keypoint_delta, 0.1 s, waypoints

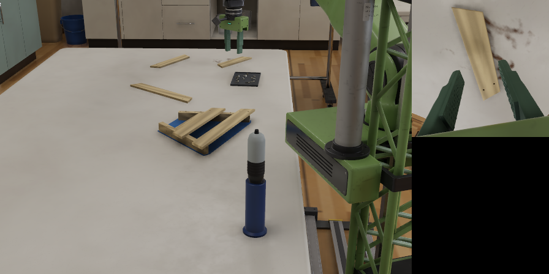R 98 576 2188, 0 100 0, -71 0 70, 50. Base. Camera 1381, -1 39 92, 100 2 0

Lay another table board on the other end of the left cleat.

R500514501501500501500500501 B500500500
